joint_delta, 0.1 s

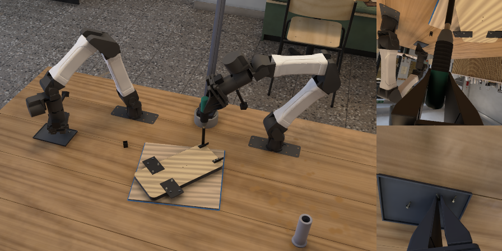R joints -40 14 113 52 90 -65, 261 -523 15, 0 0 -100, -42 91 0, 6. L joints 65 -39 128 34 89 0, 176 45 207, 34 -77 -54, 91 41 -1, 30. Camera 1355 363 1150, -73 -24 -64, -32 95 1

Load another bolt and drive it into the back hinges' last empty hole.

R500500500500500501494 L500516450526500501490
